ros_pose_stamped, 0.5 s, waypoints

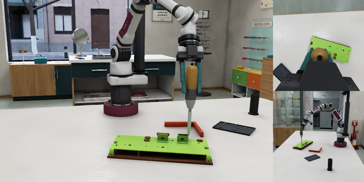R 507 137 210, 37 -6 -93, -17 -99 0, 35. Camera 1318 -231 385, -95 22 -20, 23 97 1
pose: {position: {x: 0.5071, y: 0.1375, z: 0.2099}, orientation: {x: 0.978, y: -0.082, z: 0.191, w: 0.016}}
gripper: {position: 0.0346}

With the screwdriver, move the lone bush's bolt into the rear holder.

pose: {position: {x: 0.5089, y: 0.1278, z: 0.1927}, orientation: {x: 0.978, y: -0.083, z: 0.192, w: 0.018}}
gripper: {position: 0.0003}
